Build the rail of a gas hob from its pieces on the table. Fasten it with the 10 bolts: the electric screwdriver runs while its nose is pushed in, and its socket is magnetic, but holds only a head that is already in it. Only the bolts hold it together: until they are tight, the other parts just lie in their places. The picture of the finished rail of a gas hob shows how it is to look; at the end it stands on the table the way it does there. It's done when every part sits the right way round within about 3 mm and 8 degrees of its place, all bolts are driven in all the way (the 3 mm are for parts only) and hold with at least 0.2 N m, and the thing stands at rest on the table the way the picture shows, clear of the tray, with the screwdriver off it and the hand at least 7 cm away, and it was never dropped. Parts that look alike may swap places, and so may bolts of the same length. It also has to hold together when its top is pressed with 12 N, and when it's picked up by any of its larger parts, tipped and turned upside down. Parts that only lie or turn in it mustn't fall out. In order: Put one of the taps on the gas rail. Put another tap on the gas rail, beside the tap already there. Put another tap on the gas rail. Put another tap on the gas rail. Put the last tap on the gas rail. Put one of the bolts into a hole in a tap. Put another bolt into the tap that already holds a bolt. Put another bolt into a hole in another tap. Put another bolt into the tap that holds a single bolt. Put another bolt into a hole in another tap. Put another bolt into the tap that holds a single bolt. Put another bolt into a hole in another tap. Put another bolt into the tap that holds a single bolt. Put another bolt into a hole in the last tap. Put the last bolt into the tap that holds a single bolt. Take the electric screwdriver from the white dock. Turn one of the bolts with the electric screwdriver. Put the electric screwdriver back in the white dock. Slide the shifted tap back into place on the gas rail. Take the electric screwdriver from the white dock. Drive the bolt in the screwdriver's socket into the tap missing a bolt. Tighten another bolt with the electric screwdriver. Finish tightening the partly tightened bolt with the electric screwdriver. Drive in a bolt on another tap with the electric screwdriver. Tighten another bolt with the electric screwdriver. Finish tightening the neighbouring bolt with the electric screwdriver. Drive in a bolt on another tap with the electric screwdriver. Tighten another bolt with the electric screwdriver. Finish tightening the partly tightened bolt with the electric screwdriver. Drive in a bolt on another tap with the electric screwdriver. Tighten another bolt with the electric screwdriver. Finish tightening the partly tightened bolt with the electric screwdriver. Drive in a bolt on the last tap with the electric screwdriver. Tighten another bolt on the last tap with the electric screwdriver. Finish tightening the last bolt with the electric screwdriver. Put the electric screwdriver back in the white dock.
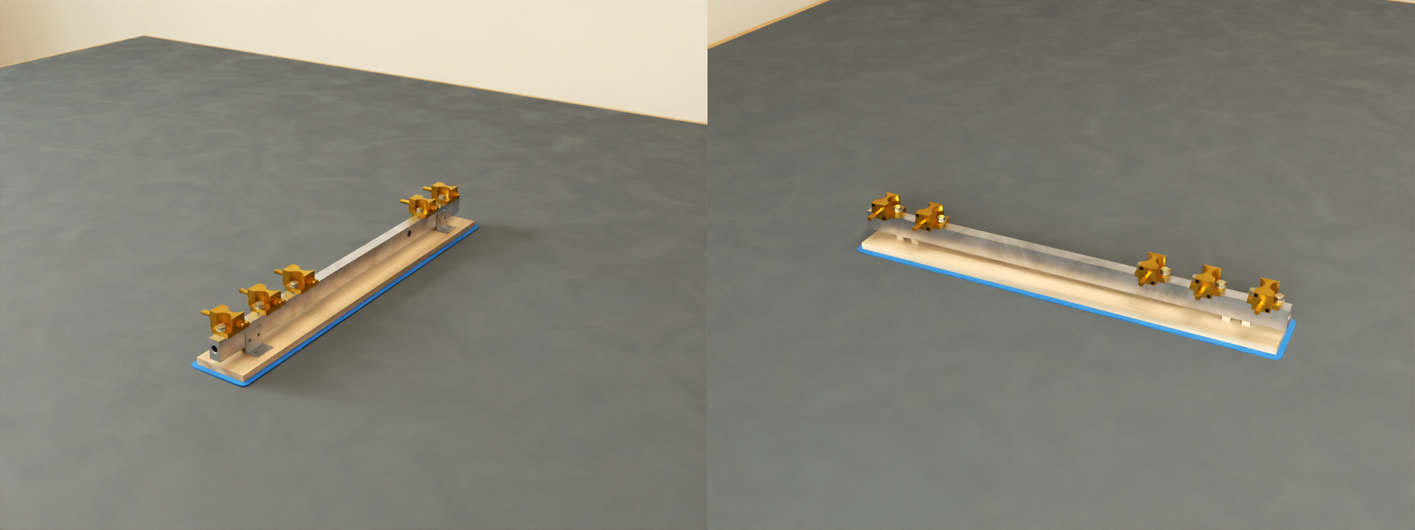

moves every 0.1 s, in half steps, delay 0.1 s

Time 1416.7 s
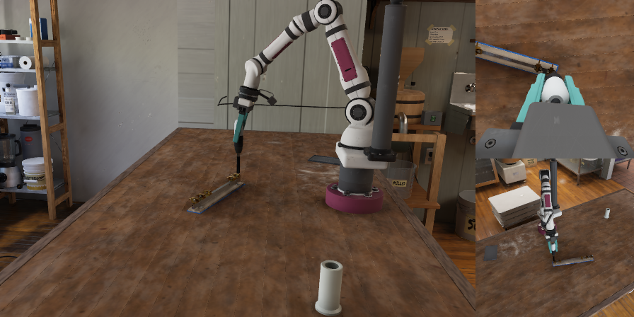C515 R502581615478597504524501597030

R501502499
R500502500
R500502500
R500502500
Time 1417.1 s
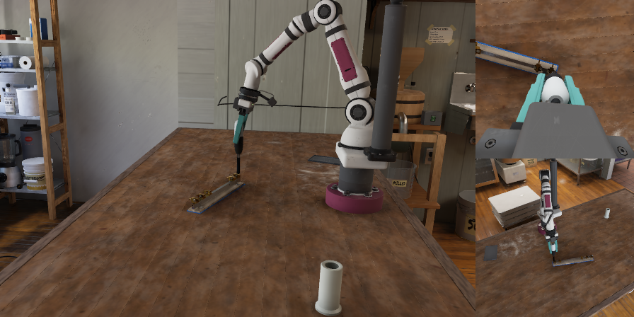C515 R502582615478597504524501597030

R500502500
hold
R500500500
hold
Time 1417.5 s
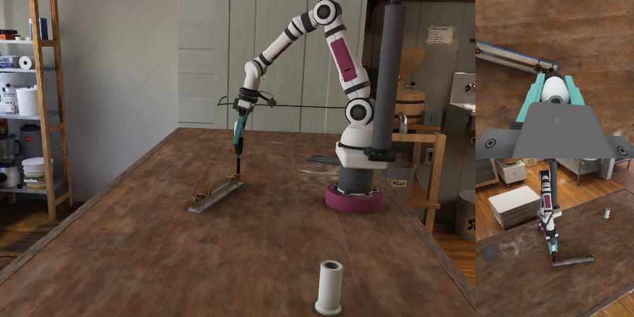C515 R502582615478597504524501597030

hold
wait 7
R500498500500502500490
hold
R500500500
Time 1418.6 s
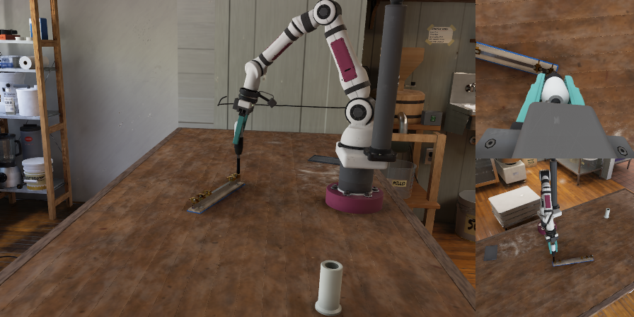C515 R503582615478597504525501597030

R500502500
hold
hold
hold
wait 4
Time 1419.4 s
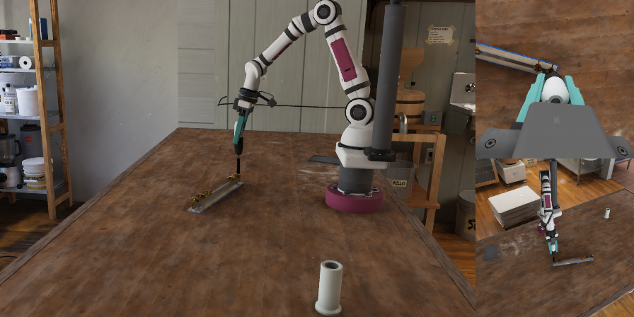C515 R503582615478597505525501597030

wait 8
R500502500
R500504500
R500506500
hold
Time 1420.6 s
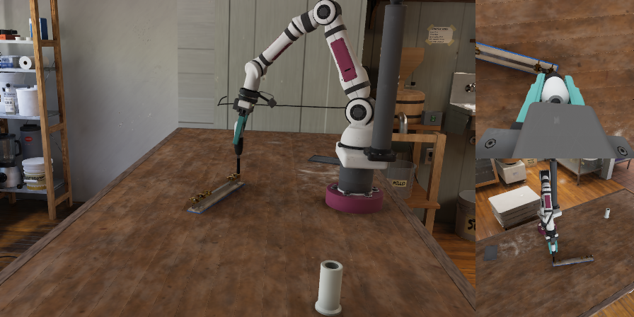C515 R503582615478597504525501597030

hold
R500504500
R500506500
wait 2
R500506500
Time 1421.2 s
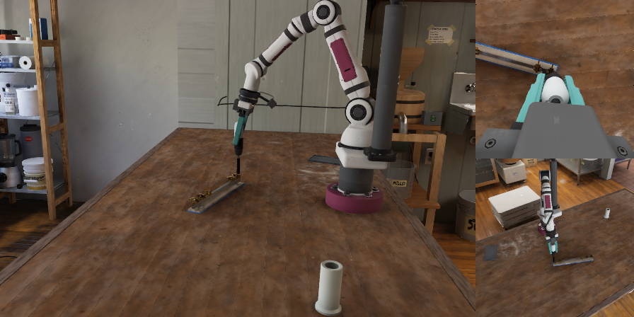C515 R503583615478597504525501597030

hold
hold
hold
hold
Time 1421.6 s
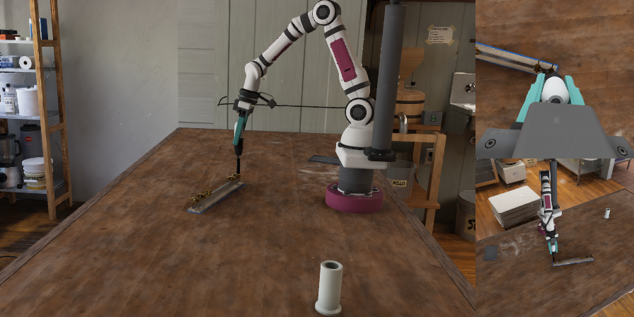C515 R503583615478597504525501597030

hold
hold
hold
hold
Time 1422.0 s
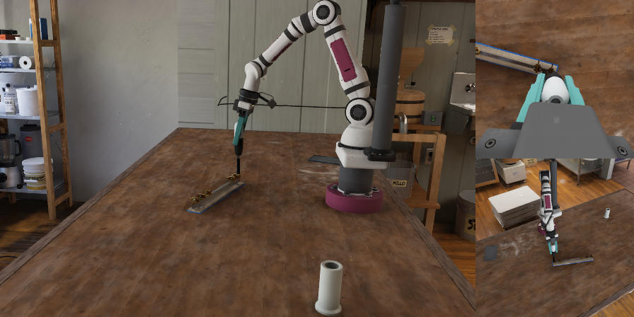C515 R503583615478597504525501597030

hold
hold
hold
hold
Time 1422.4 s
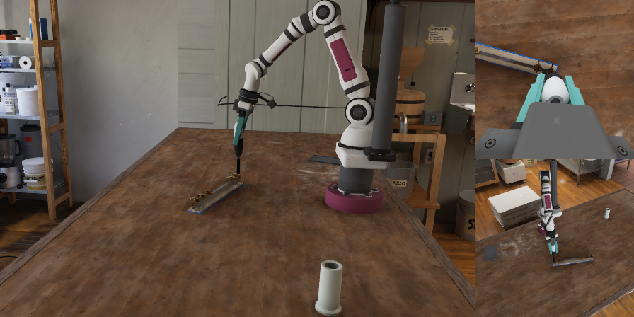C515 R503583615478597504525501597030

hold
hold
hold
R500504500
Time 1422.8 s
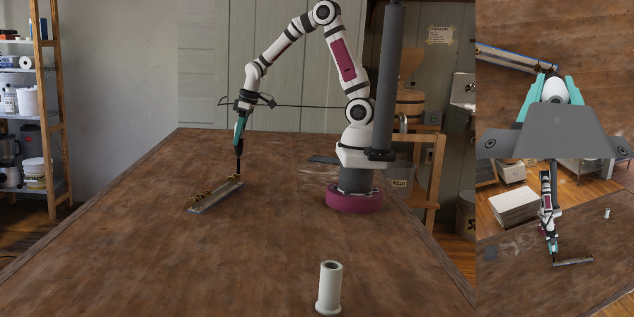C515 R503583615478597504525501597030

R500506500
hold
hold
hold
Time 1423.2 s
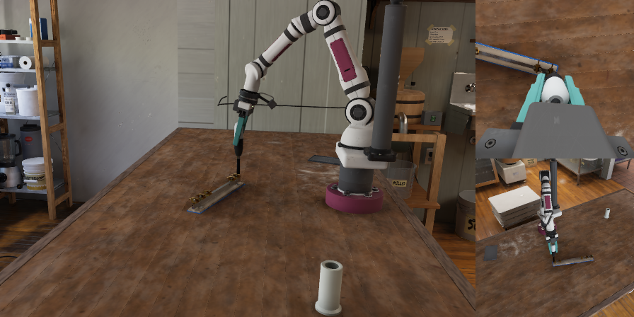C515 R503583615478597504525501597030

hold
hold
hold
hold
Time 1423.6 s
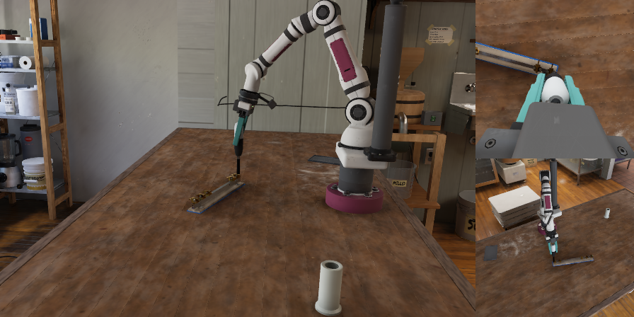C515 R503583615478597504525501597030

hold
hold
hold
hold
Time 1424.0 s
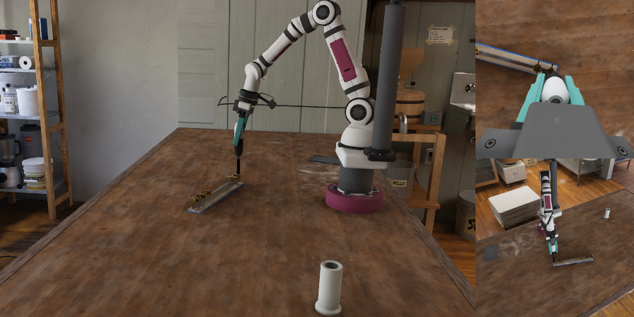C515 R503583615478597504525501597030

hold
hold
hold
R500500500
